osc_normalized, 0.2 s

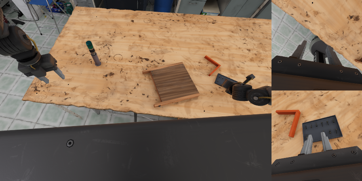R 449 -636 55, 60 -42 -68, -58 -81 -1, 27. L 419 350 268, 0 0 -100, 26 -96 0, 60. Base. Camera 112 -4 725, 44 -3 -90, -6 -100 0

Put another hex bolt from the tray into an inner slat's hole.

[-0.025, -0.119, -0.066, -0.056, -0.055, 0.014, 0.51, 0.000, 0.000, 0.000, 0.000, 0.000, 0.000, -0.09, 0.000, 0.000, 0.000]
